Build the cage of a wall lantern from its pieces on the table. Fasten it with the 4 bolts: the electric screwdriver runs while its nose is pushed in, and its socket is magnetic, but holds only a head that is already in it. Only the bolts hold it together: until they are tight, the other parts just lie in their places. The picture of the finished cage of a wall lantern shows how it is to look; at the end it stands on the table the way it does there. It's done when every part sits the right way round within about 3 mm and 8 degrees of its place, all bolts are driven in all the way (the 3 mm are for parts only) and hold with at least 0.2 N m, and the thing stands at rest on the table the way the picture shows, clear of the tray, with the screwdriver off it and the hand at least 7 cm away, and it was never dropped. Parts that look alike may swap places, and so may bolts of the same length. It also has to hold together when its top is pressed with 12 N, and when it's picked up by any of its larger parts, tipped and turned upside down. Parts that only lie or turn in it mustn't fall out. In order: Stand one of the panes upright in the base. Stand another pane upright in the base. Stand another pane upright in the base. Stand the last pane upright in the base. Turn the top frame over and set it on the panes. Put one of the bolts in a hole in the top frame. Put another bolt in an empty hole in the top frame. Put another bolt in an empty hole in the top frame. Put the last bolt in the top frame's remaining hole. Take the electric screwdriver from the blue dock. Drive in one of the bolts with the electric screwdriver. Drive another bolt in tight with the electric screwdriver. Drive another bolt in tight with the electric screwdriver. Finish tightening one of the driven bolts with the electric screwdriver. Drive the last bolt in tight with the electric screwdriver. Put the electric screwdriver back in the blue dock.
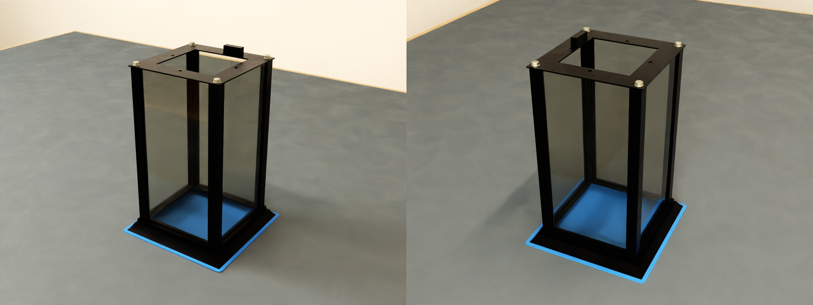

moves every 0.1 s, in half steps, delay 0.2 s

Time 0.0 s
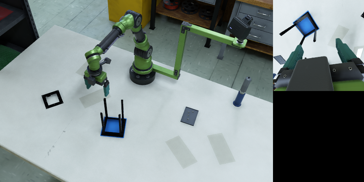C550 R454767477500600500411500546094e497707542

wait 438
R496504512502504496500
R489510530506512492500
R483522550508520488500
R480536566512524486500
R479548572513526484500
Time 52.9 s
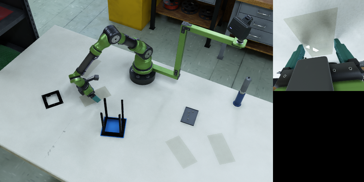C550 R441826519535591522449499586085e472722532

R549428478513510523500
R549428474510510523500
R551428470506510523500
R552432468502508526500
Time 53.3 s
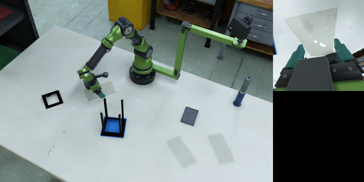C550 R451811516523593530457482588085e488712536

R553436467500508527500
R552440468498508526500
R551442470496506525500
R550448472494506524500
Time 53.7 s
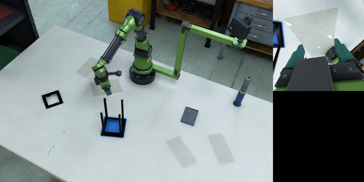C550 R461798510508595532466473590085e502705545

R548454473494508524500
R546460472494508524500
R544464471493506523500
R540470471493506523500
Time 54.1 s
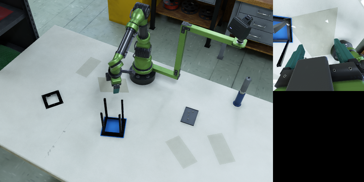C550 R474784503489595528479470593085e508702554

R536476469491506522500
R537482467492506520500
R538488466492506520500
R533500463493506521500
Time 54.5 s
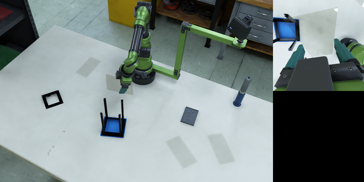C550 R483777496473593524489473595085e511702556

R529508461493506521500
R527518460493506523500
R526526459493504523500
R520530456493504521500
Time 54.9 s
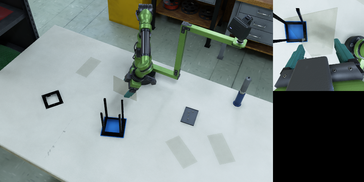C550 R489777489460589521496476597085e513703551

R517534457493504523500
R516542456492504525500
R516550456492502525500
R509556457491502527500
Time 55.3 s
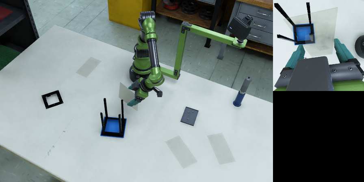C550 R495783479444581518505482598085e516706539

R503558459491502527500
R499560463488500528500
R494558468487498529500
R487550477489498521500
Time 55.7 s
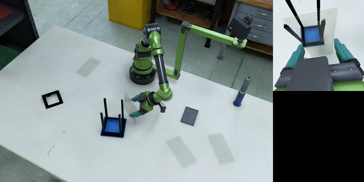C550 R497796469429569515510490599085e521714524

R478540486493498514500
R471530496
R472522501499500502500
R483512502
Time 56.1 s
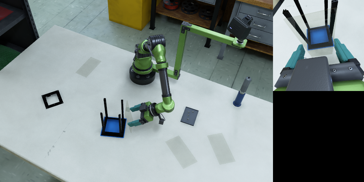C550 R494807464418556509510499599085e526722515

hold
hold
hold
hold
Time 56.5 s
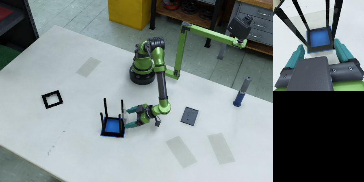C550 R490810464417556509510500599085e525723513

R500500500
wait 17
R499502502
R499504502
R497506501
hold
R497502501
hold
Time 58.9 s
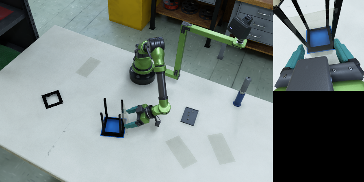C550 R490811464417556509510500599085e525724513

R500500500
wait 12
R500500500500500500514
hold
hold
hold
hold
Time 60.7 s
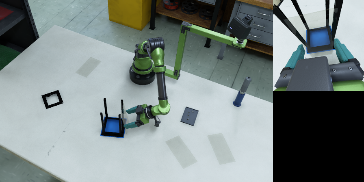C550 R489811464418556509510500599085e525724513

hold
hold
R510488498502498496500
R522472496505494494500
R522450496514488485500
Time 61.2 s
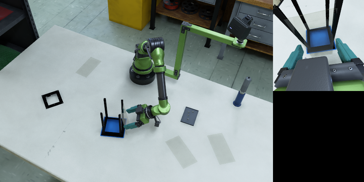C550 R489811464417556509510500599094e525724513

R510430498525480473460
R502422501528472467460
R504428502529468465460
R504438502526468466460
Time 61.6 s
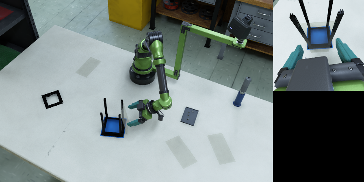C550 R493801464424565508500488599094e522717520

R499446502525466465460
R495452502524464467465
R493456501521462468500
R493464501517460466500
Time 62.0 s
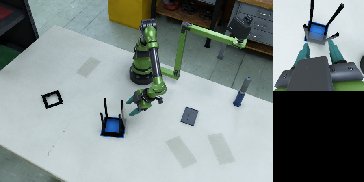C550 R494786464442582505470473592049e515709532

R493470501515460467500
R491478500514458469500
R491484500512458468500
R490492502508458468500
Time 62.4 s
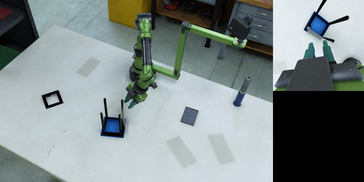C550 R492778464464593503438474574026e511706538

R488500501505456469500
R485508499503456468500
R482514500500456469500
R481522502498456470500
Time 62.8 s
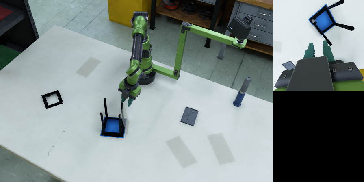C550 R490776465487599501413488548026e506706540

R481530502495458470500
R481536502495470479500
R486538502498484490500
R493528501
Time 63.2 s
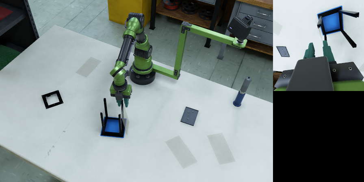C550 R486779465508600499403508521026e500707539

hold
hold
hold
hold
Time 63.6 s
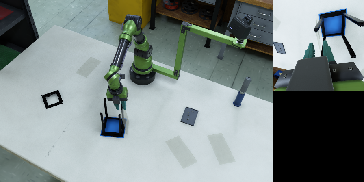C550 R484786465516599499402516510026e497708537

R500500500498500499500
hold
R500500500500500500500
hold
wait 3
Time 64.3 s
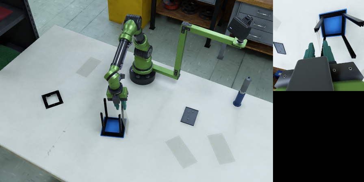C550 R484786465516599498402516510026e498708537

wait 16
R500504500
R504522500
R508544502
R511560501
R510564498
R508556497
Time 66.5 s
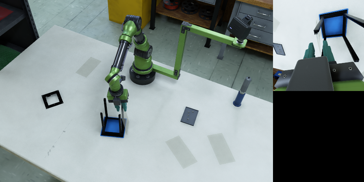C550 R484789465516599498402516510026e497709536

R505542498
R503524499
R502510501
hold
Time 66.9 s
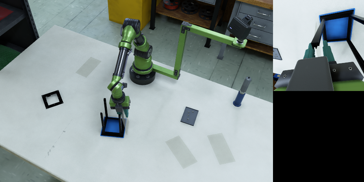C550 R486803465516599499402516510026e496711532

R500500500
hold
R500500500501500498474
hold
hold
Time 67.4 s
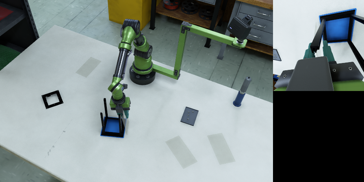C550 R487804465516599498402516510026e496711532

hold
hold
hold
hold
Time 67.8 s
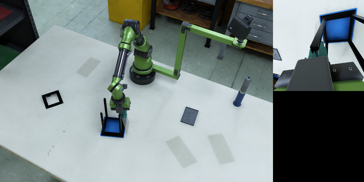C550 R487804465517599499402517510007e495711532

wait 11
R500498500
R502480501
R506458501501500503500
R508434502502500505500
R506416501500500509500
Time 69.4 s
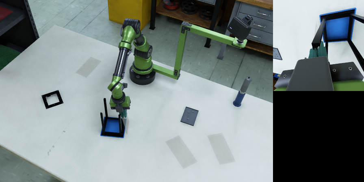C550 R487801465516599499402516510006e496711532

R503408499501500512500
R498406499503500513500
R496406498503500513500
R494408499501500512500
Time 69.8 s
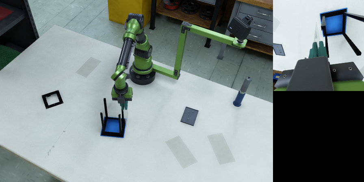C550 R488783465509600500401509510006e500707538

R494408499500500509500
R492410498501500507500
R477428502
R455450504497500501500
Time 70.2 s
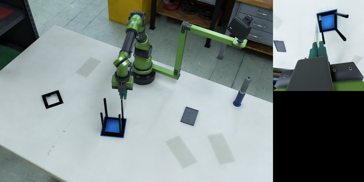C550 R487762465501600500401501510006e503706541

R430474505496502500500
R416492506496502500500
R412502509496502500500
R417502509496502500500
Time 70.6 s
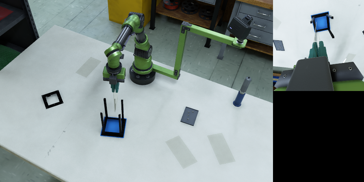C550 R475753466500600498401500511006e501707540

R440506507
R468512506497500501500
R487512503
R497508501
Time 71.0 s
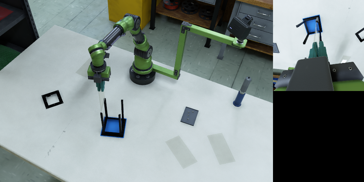C550 R460754468500600496401501512006e495708538

hold
hold
hold
hold
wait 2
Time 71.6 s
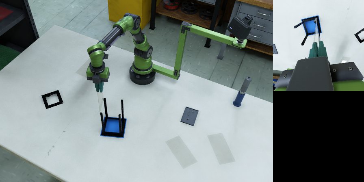C550 R459755468500600495401500512006e495708539

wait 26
R500502500
R502506501
R502506501
R502506501
R501504503
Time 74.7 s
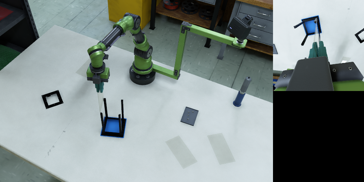C550 R459756468500600495401500512006e495708539

R500500504
R500498504
R500500504
R502500505
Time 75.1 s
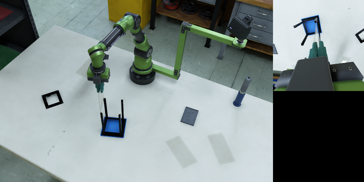C550 R459757469500600495401500512006e496708540

R504500505
hold
R505500503
R504500505
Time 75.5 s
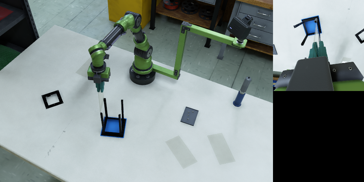C550 R459757469499600493401500512006e496707541

R504500505
R503502504
R498504504
R495508504
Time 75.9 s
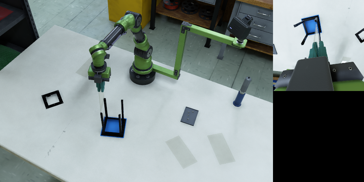C550 R460757469499600494401499512006e497707541

R497510505
R499510506
R500510504504498500500
R500510504504496500500
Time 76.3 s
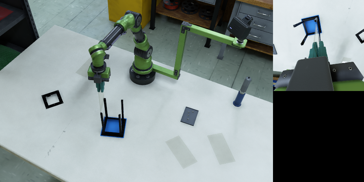C550 R460758470499600493401500512006e497707542

R500510504504496500500
R501510503504496500500
R501510503505496498500
hold
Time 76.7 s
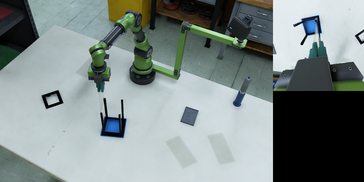C550 R460758470499600493400500510006e497707542

R498506504504502500500
R498506504504504500500
R498508499507502499500
R498510495
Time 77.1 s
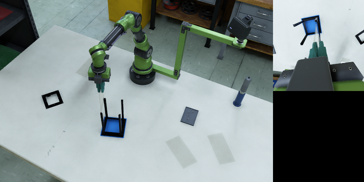C550 R460758470499600493400500510006e497707542

R499510493509500500500
R499510493507500499500
R498510495504500500500
R498508495504500500500
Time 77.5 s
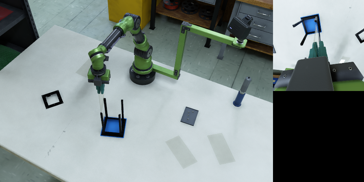C550 R460759468500600498400500510006e495708539

hold
hold
R500500500
hold
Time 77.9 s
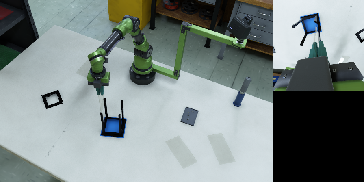C550 R459761468500600501401500510006e494710536

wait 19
R500506500
R500516500
R500526500
R499534502
R499540502
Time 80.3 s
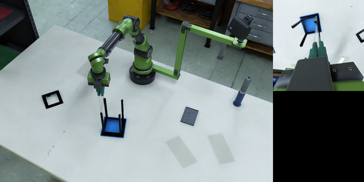C550 R459762467500600501401500510006e494709536

R499544502
R500548500
R500550500
R500548500
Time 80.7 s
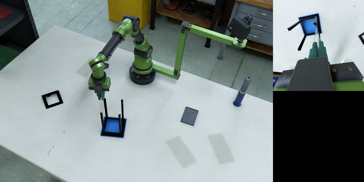C550 R459770468500600501401500510006e494709537

R497546501
R496546503
R496546503
R496546503
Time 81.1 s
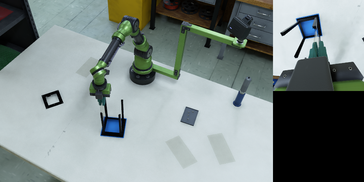C550 R459782468500600501401500510006e493710536

R496546503
R497542501
R498534499
R498526499
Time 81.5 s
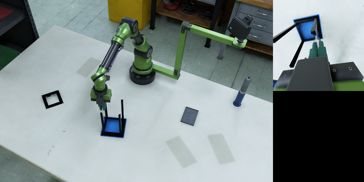C550 R459792468500600500401500510006e492711534

R500522500
R500516500
R500508500
R500504500
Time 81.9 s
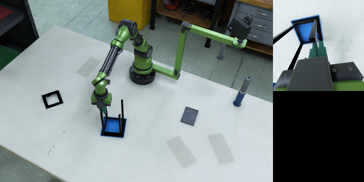C550 R459799468500600501401500510006e491713532

R502504501
R502504501
hold
hold
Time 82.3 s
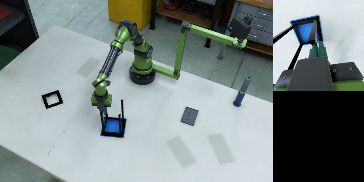C550 R459800468500600501401500510006e491713532

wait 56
R500502500502500501516
hold
hold
hold
hold
